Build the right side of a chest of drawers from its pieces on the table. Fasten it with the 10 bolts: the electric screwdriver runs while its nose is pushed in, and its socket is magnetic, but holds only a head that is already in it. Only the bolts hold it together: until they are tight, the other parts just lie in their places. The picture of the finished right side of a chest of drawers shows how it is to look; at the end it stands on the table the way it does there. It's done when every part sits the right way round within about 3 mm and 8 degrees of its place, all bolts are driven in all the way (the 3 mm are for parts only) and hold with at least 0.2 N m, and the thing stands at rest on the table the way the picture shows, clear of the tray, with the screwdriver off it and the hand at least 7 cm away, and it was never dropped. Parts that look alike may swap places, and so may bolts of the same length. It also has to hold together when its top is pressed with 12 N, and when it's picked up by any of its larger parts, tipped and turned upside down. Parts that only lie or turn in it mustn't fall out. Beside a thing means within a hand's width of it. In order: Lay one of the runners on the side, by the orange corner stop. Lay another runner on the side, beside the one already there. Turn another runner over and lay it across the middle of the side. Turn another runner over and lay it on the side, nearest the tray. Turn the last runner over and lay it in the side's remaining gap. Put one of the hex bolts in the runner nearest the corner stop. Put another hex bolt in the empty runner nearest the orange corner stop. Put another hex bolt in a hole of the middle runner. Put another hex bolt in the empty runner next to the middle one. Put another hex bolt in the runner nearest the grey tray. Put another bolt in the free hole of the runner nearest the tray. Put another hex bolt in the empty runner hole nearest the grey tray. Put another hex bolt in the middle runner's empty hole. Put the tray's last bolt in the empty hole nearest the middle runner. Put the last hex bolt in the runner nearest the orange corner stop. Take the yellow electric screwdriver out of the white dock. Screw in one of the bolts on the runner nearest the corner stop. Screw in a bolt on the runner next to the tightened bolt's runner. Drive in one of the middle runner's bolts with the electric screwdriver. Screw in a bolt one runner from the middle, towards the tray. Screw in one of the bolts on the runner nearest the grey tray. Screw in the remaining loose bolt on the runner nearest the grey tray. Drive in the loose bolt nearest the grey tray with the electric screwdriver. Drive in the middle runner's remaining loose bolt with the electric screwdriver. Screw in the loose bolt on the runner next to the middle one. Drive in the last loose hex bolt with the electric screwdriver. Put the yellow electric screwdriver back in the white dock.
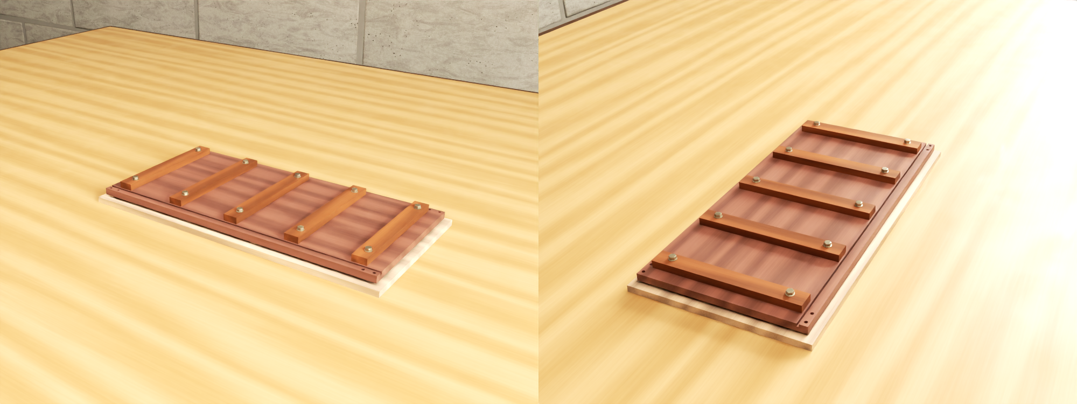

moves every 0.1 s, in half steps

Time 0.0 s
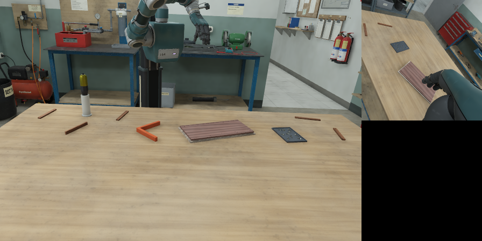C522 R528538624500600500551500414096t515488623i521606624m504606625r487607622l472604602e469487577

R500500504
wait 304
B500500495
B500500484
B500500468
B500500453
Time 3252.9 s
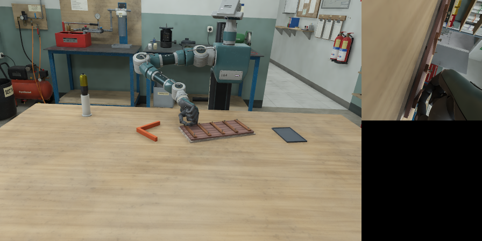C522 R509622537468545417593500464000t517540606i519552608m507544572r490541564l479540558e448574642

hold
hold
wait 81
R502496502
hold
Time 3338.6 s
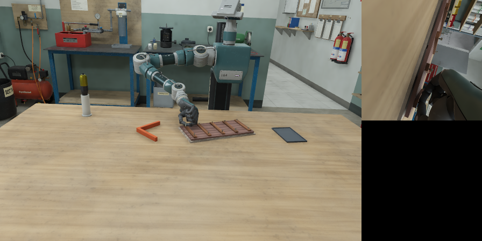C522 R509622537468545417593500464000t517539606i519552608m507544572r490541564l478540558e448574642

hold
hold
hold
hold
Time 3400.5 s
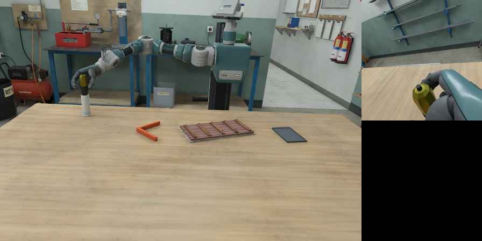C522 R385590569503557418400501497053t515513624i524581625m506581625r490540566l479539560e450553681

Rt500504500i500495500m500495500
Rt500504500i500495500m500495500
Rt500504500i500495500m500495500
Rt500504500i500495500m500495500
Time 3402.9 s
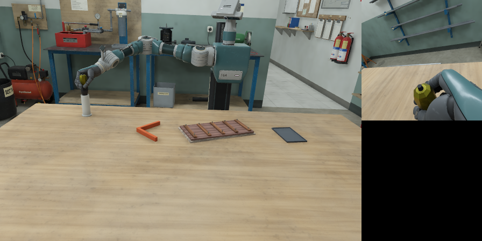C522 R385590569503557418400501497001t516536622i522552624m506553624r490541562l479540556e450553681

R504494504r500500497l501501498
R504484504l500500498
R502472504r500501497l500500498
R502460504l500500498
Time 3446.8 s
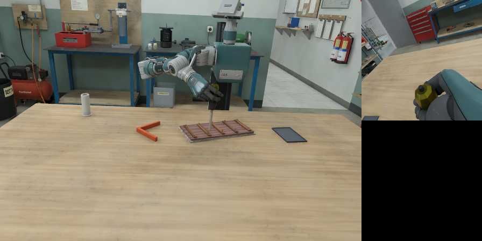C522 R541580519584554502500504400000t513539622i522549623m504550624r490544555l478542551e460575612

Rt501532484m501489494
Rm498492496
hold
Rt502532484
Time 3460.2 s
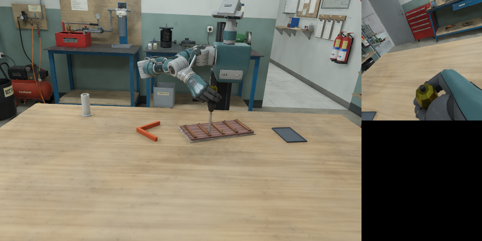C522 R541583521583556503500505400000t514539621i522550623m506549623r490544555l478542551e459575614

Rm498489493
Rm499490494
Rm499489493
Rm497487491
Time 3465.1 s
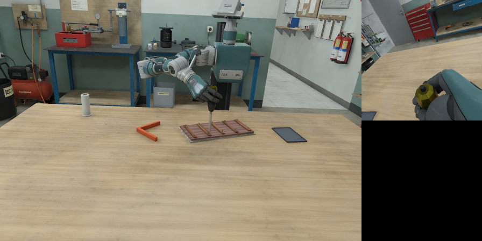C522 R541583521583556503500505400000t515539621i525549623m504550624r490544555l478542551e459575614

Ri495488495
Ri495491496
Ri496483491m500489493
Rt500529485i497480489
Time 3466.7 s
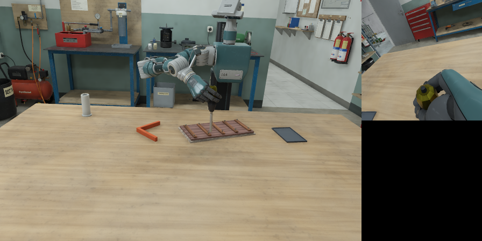C522 R541583521583556503500505400000t514539622i523547622m505550624r490544555l478542551e459575614

Ri497489495m499487491
hold
Rt500531484m498487491
Rm499487492
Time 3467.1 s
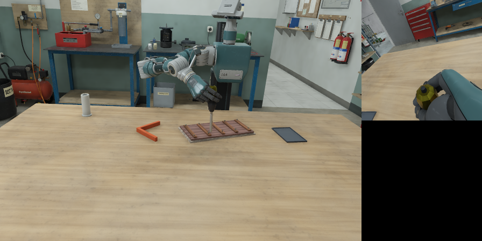C522 R541583521583556503500505400000t514539622i523548623m506550623r490544556l478542551e459575614

hold
hold
Rm500489493
hold
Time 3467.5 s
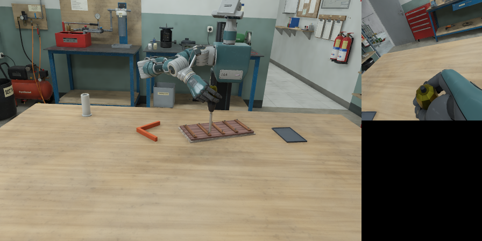C522 R541583521583556503500505400000t514539622i523549623m505550623r490544555l478542551e459575614

hold
Rm499487492
hold
Rt501531485
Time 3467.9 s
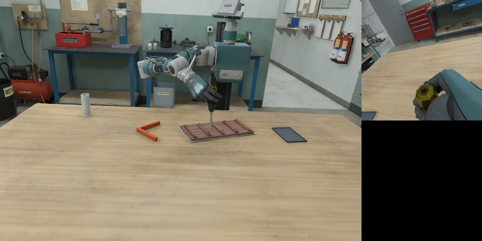C522 R541583521583556503500505400000t514539622i523549623m505550623r490544555l478542551e459575614

Rm500488492
Rm500488493
Rm500489493
Rt501531484
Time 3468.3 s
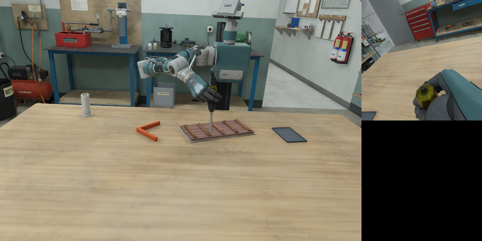C522 R541583521583556503500505400000t514539622i523549623m507550623r490544556l478542551e459575614

Rm499487492
Rm497486490
hold
Rm498487491
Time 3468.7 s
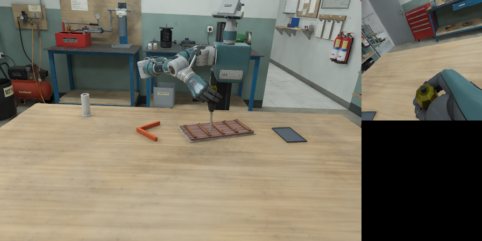C522 R541583521583556503500505400000t514539622i523549623m506550623r490544555l478542551e459575614

Rm499487492
hold
hold
Rm500489493
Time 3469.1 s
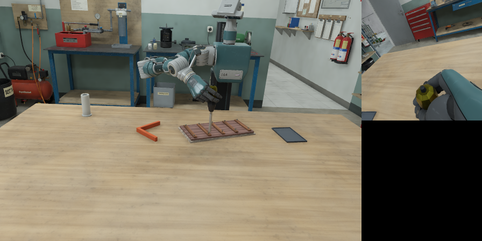C522 R541583521583556503500505400000t514539622i523549623m505550623r490544555l478542551e459575614

hold
hold
hold
Rm501490494
hold
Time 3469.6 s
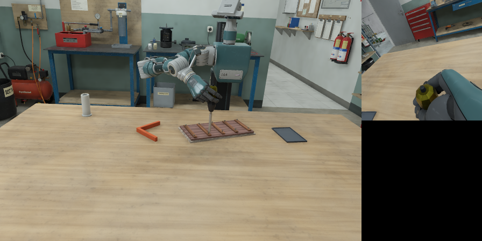C522 R541583521583556503500505400000t514539622i523549623m505550623r490544555l478542551e459575614

Rm500489493
Rm498486491
hold
hold
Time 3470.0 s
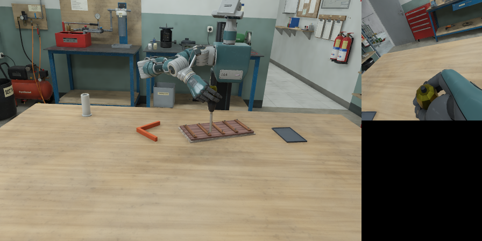C522 R541583521583556503500505400000t514539622i523549623m506550623r490544555l478542551e459575614

Rm499488492
hold
hold
Rm499487492
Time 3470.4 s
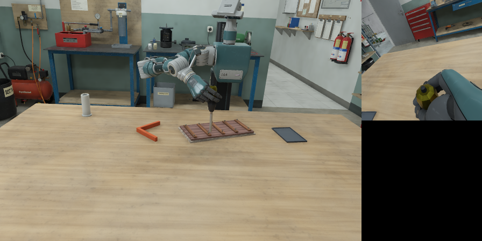C522 R541583521583556503500505400000t514539622i523549623m506550623r490544555l478542551e459575614

hold
hold
Rm499488492
hold
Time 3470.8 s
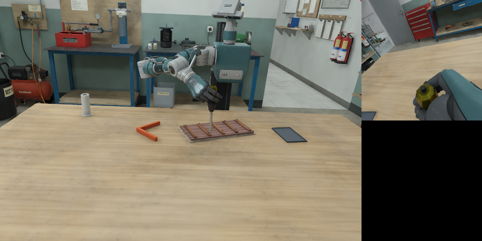C522 R541583521583556503500505400000t514539622i523549623m506550623r490544555l478542551e459575614

hold
Rm498486491
hold
hold
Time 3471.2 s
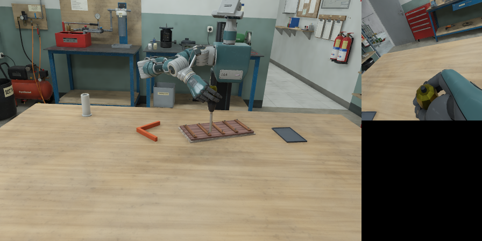C522 R541583521583556503500505400000t514539622i523549623m506550623r490544555l478542551e459575614

Rm499487492
hold
Rm499488492
Rm500488493
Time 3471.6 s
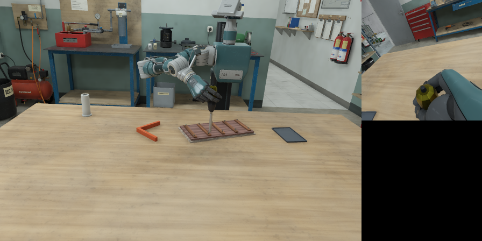C522 R541583521583556503500505400000t514539622i523549623m506550623r490544555l478542551e459575614

hold
Rm499487492
Rm500488493
hold
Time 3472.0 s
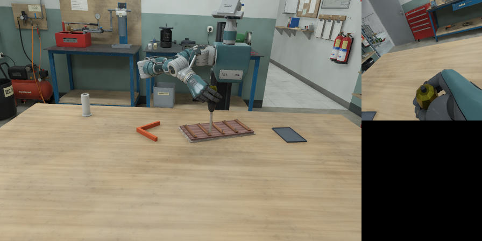C522 R541583521583556503500505400000t514539622i523549623m506550624r490544556l478542551e459575614

Rm499487491
hold
hold
Rm499487492
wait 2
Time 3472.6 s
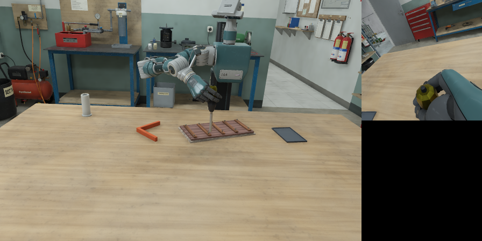C522 R541583521583556503500505400000t514539622i523549623m506550623r490544555l478542551e459575614

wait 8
R500498504
R500496506
R498496506
R498496506
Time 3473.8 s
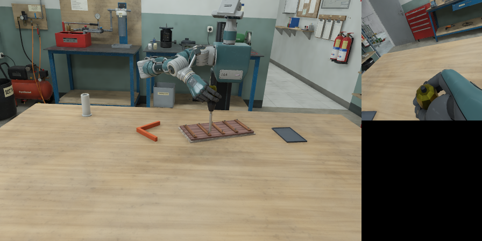C522 R540582521583556503500505400000t514539622i523549623m506550623r490544555l478542551e459574614

R496498506
R496498504
R498496504
hold
R500496504
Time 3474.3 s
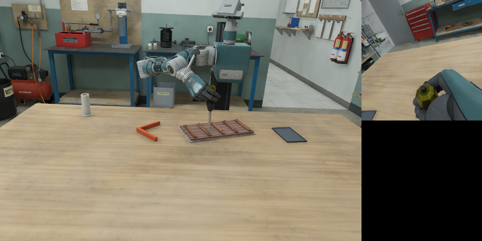C522 R539582522583556503500505400000t514539622i523549623m506550623r490544555l478542551e458574615

R500498502
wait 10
Rt502531485
hold
Rt502531484
hold
hold
hold
hold
hold
R502498502
hold
R502500502
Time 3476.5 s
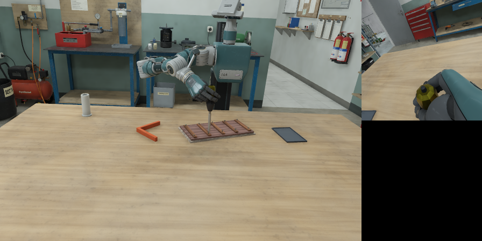C522 R539583522583556503500505400000t514539622i523549623m506550623r490544555l478542551e458574615

Ri497489495
R500502502
Rm499487491
R502500504i496492496
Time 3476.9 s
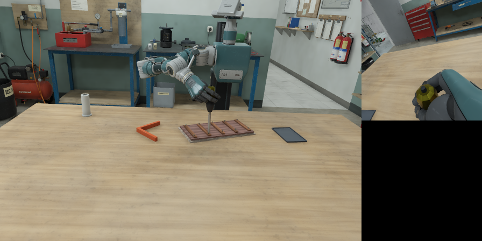C522 R539583522583556503500505400000t514539622i525548623m506550623r490544555l478542551e458575615

R502498504i496492497
R502500504i496491496m499487492
R502502502i497487494
R502502502i496485493
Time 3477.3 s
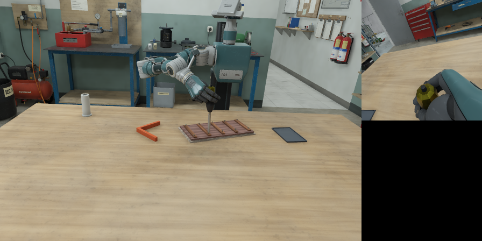C522 R539584522583556503500504400000t515540621i524549623m506550623r490544555l478542551e458575615

Ri496486494
R502502502i496492497m498486491
Ri496494498
hold
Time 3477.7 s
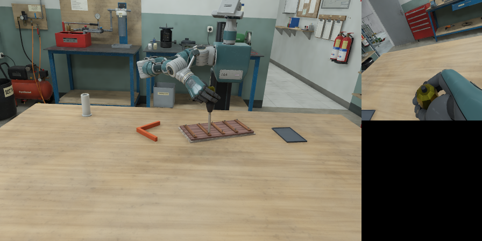C522 R539584522582557503500504400000t515540621i524550624m507550623r490544555l478542551e458575615

Ri496488494
Rt501530485i495486493
Ri495488494
Ri496495498
Rt502531484
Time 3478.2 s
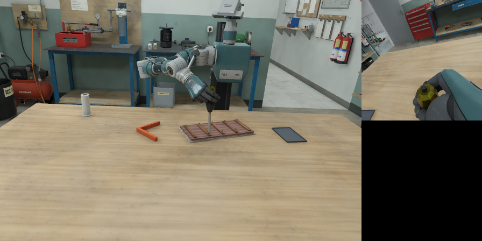C522 R539584522582557503500504400000t515540621i524549623m507550623r490544555l478542551e458575615

Rt501530485i497485493
Ri496486493
Ri496485493
Ri497482491
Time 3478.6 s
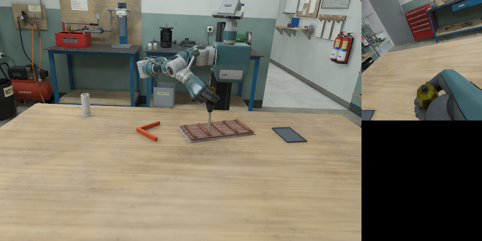C522 R539584522582557502500504400000t515540621i521550624m507550623r490544555l478542551e458575615

hold
Ri497485493
Ri496488494
hold
Ri497485493
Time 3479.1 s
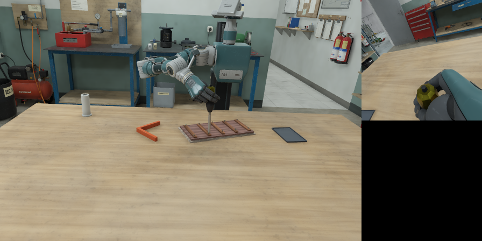C522 R539584522582557502500504400000t515540621i522550623m507550623r490544555l478542551e458575615

hold
hold
Ri497484492
hold
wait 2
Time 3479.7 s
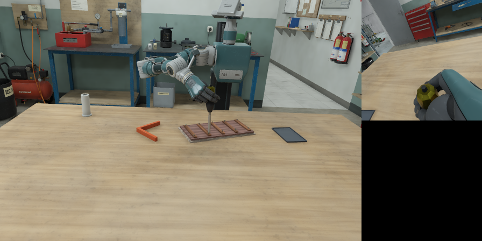C522 R539584522582557502500504400000t515540621i522550623m507550623r490544555l478542551e458575615

hold
R502498502
R502494502
R504490502
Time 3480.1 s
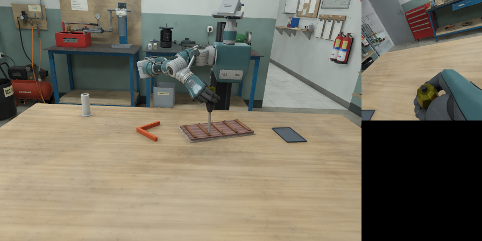C522 R539584522582557503500505400000t515540621i522550623m507550623r490544555l478542551e458575615

R504486504
R502488504
Rt500530485
hold
hold
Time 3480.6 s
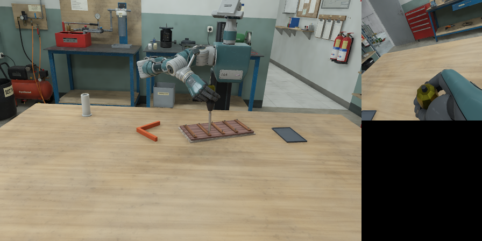C522 R539582522583556503500505400000t515540621i522550623m507550623r490544555l478542551e458574615

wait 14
R504498500500500502500
R504498500500500504500
R506498500500500506500
R506498500500500506500
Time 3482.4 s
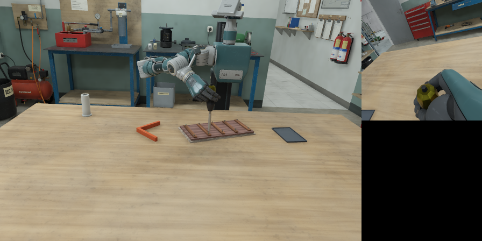C522 R539583522581558503500505400000t515540621i522550623m507550623r490544555l478542551e459574614

R508498497500500506500
R506498498500500506500t499530485
R504498500
hold
R502498502
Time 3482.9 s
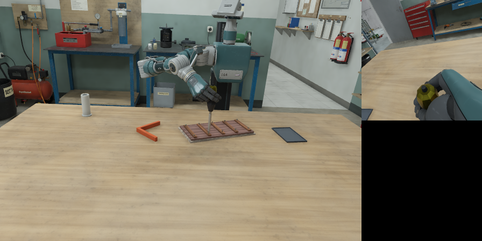C522 R540583521580560503500505400000t515540621i522550623m507550623r490544555l478542551e459574613

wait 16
R502498504
hold
R502500504
hold
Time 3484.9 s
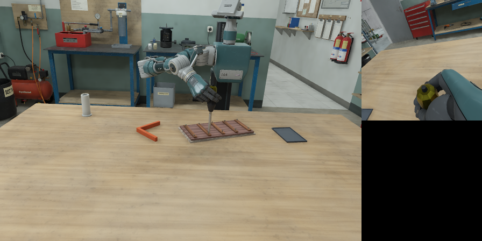C522 R540583521580560503500505400000t515540621i522550623m507550623r490544555l478542551e459574613

R502500502
R500500502
Re498494502
R502500504
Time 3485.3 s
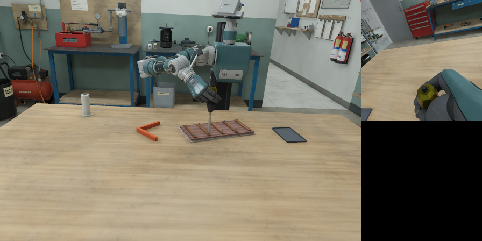C522 R540584521580560503500505400000t515540621i522550623m507550623r490544555l478542551e459574613

R502500502
R504502502
R502502502
hold
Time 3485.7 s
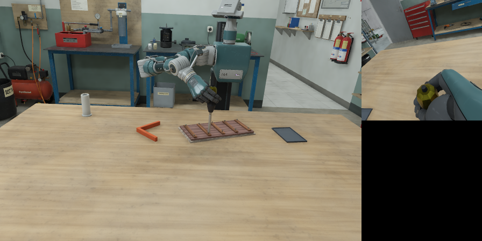C522 R540584521580560503500505400000t515540621i522550623m507550623r490544555l478542551e459573613

R502504502
hold
hold
hold
Rt498530485
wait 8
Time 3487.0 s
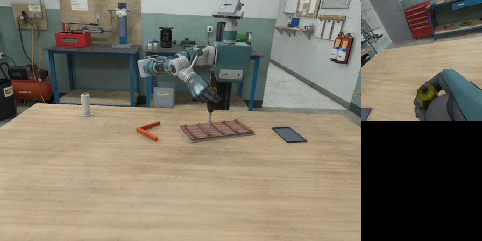C522 R540584521579561503500505400000t515540621i522549623m507550623r490544555l478542551e459573613

hold
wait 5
R502506502
hold
R502508502
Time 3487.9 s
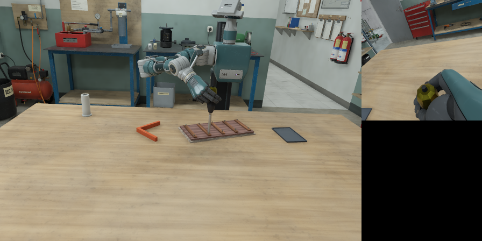C522 R540584521579561503500505400000t515540621i522549623m507550623r490544555l478542551e459573613

hold
R502508502
R502508502
hold
